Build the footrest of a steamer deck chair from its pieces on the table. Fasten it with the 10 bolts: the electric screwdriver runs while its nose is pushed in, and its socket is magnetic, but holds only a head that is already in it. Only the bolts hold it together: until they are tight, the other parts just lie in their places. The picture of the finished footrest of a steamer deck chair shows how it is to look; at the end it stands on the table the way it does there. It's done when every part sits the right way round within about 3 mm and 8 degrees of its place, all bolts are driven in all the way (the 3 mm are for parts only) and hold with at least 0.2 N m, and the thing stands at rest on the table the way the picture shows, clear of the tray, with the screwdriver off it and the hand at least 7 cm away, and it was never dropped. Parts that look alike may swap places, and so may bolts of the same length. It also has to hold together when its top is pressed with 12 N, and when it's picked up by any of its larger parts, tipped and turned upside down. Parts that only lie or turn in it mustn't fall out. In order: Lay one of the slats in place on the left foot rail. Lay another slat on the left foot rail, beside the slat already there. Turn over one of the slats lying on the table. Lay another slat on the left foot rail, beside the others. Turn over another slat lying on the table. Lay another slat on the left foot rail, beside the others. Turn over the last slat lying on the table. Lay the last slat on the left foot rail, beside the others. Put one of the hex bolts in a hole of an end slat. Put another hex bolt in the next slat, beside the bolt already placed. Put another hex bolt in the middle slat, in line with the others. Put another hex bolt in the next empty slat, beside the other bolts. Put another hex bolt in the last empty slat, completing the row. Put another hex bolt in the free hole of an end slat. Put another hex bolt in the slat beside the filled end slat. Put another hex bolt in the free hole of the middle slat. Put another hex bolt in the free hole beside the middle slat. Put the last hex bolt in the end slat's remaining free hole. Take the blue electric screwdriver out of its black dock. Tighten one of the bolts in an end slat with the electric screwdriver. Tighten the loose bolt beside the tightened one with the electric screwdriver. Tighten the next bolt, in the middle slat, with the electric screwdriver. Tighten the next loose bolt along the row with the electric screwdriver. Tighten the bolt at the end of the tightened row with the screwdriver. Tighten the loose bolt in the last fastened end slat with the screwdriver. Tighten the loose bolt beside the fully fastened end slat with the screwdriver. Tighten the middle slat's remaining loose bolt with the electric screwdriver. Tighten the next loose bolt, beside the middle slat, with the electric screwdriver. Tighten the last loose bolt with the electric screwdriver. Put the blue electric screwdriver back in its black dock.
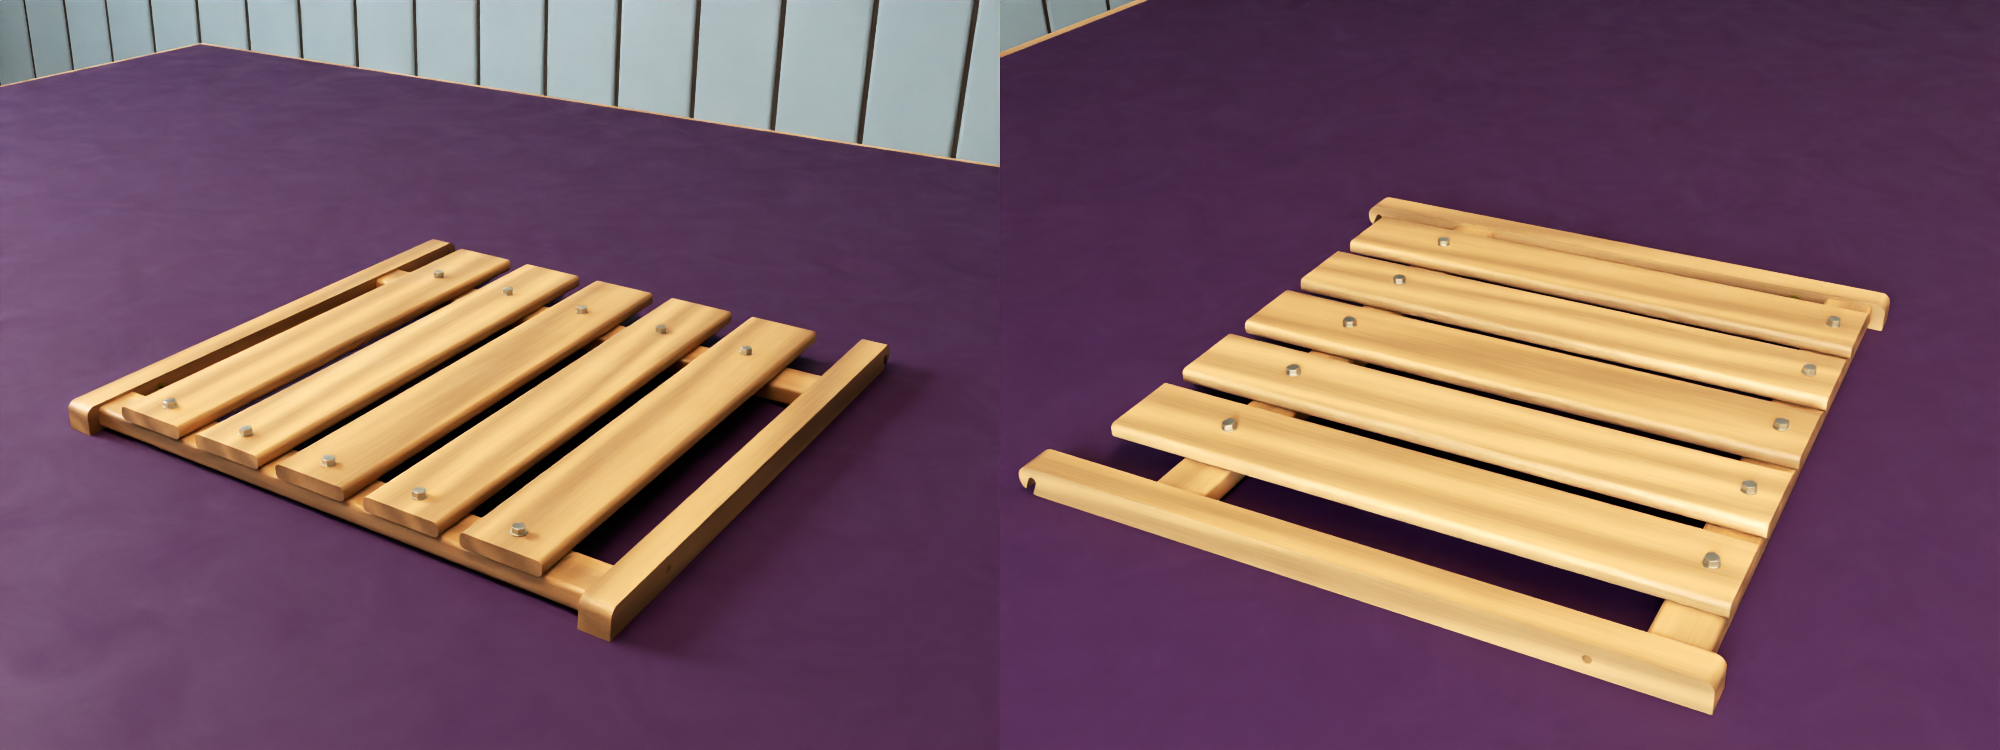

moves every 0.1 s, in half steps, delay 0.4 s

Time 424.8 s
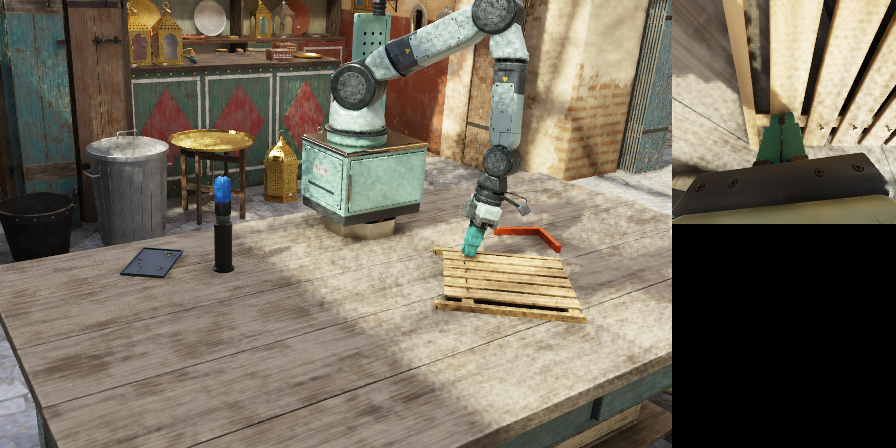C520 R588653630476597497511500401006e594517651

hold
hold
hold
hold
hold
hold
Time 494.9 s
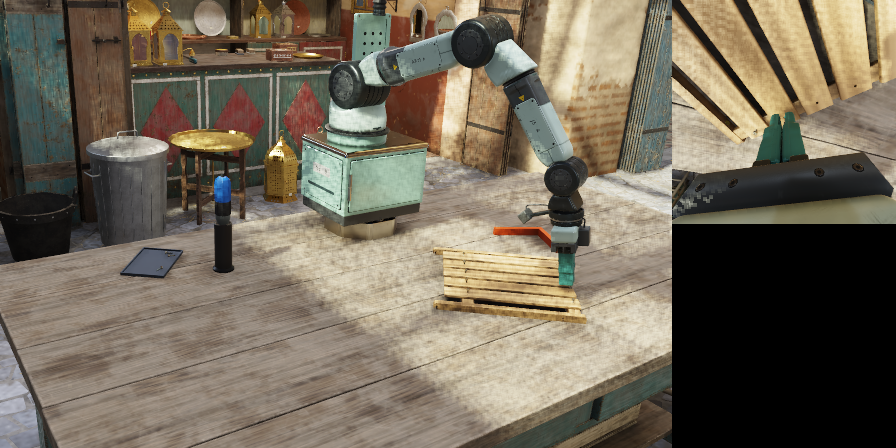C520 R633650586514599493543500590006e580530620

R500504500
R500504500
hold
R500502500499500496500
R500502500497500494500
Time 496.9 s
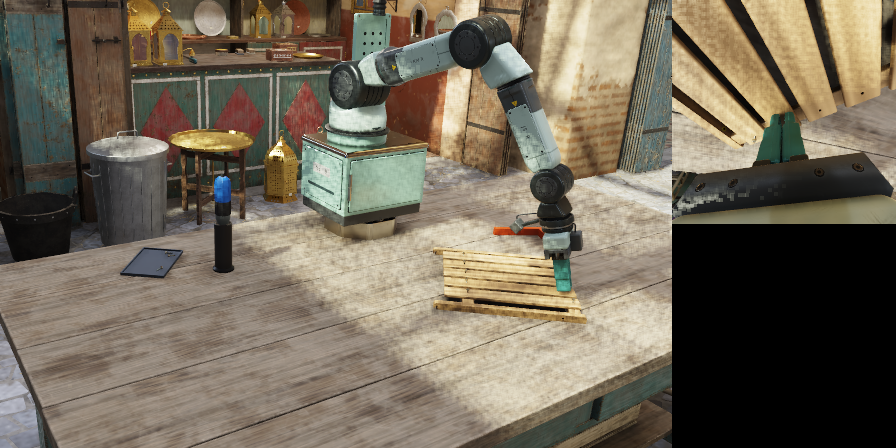C520 R632653586523597489543500590006e579530619

hold
hold
hold
hold
hold
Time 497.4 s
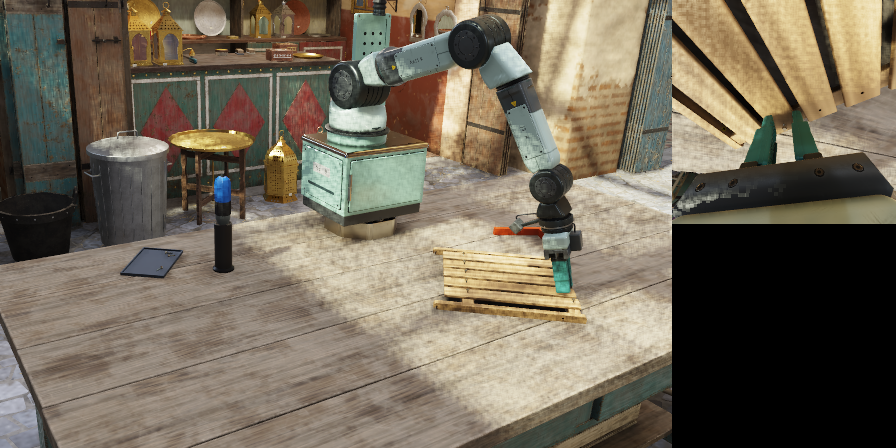C520 R632653586524597489543500590024e579530618

hold
hold
hold
hold
hold
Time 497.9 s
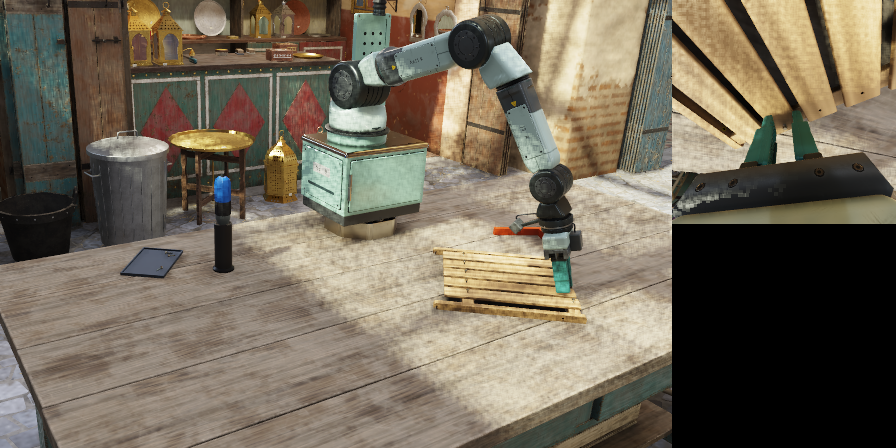C520 R632653586524597489543500590024e579530618

hold
hold
hold
hold
hold
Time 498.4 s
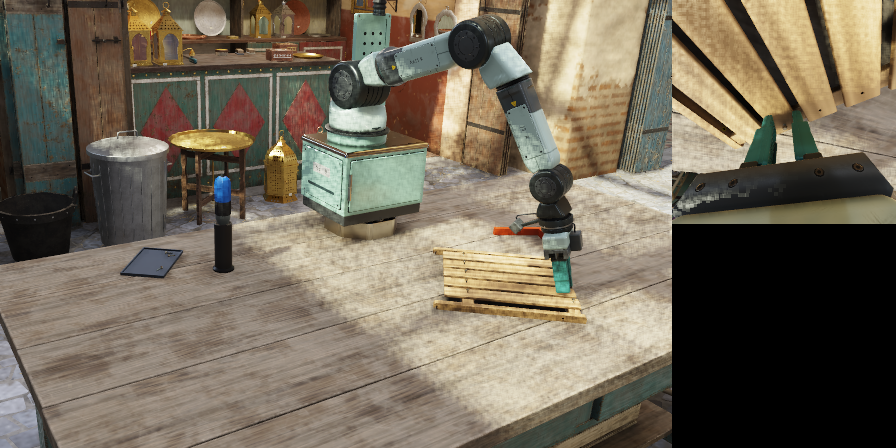C520 R632653586524597489543500590024e579530618

hold
hold
hold
hold
hold
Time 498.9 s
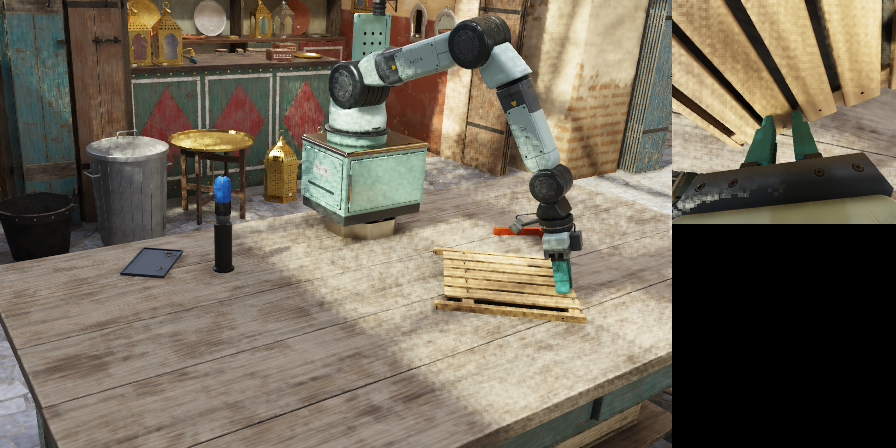C520 R632653586524597489543500590024e579530618

hold
hold
hold
hold
hold
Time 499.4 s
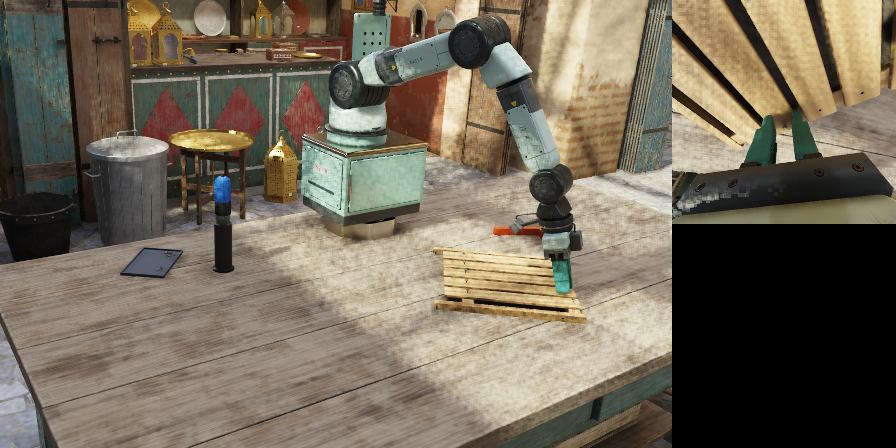C520 R632653586524597489543500590024e579530618

hold
hold
hold
hold
hold
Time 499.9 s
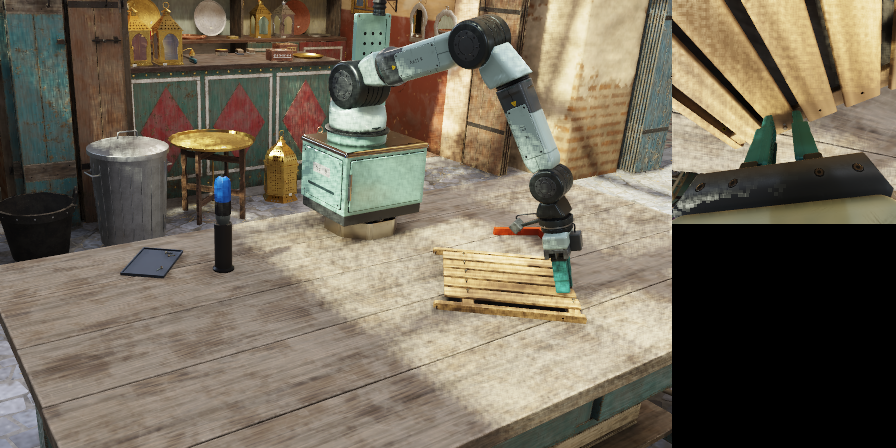C520 R632653586524597489543500590024e579530618

hold
hold
hold
hold
hold
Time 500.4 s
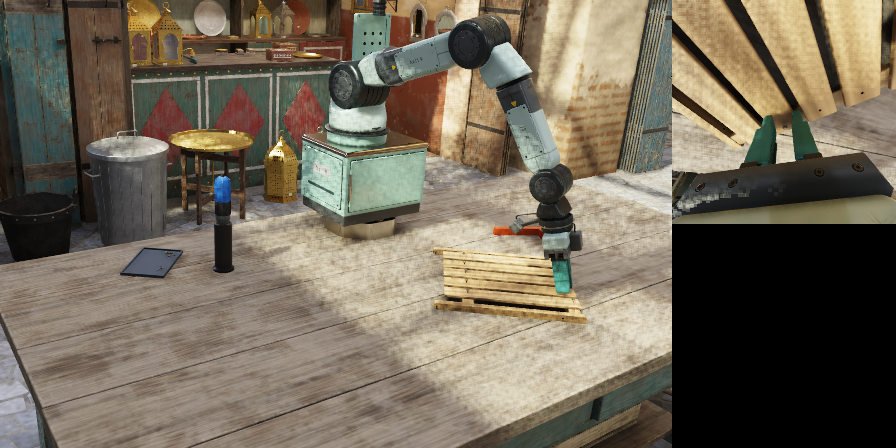C520 R632653586524597489543500590024e579530618

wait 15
R500492500
R500476500
R500454500
R500434500
R502414500500500500512
R500402500
